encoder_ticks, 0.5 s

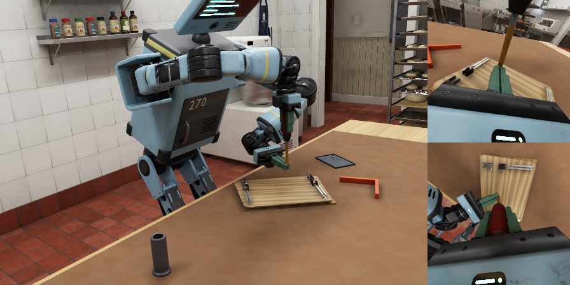R joints 127 12 -100 93 102 -82 18, 471 1 991, 0 0 -100, 87 -49 0, 30. L joints 98 14 -131 115 -27 -92 -59, 461 4 849, 92 -35 -16, -35 -94 0, 1. Torso joints 430. Base. Camera 1174 -1157 1352, -64 71 -29, 75 65 -6
3497,2185,907,3103,3214,1114,2253,30,3162,2212,555,3357,1743,1006,1377,1,430,0,0,2048

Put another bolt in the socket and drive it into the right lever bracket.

3480,2194,921,3112,3197,1111,2099,0,3158,2211,553,3353,1738,1006,1380,0,431,0,0,2048
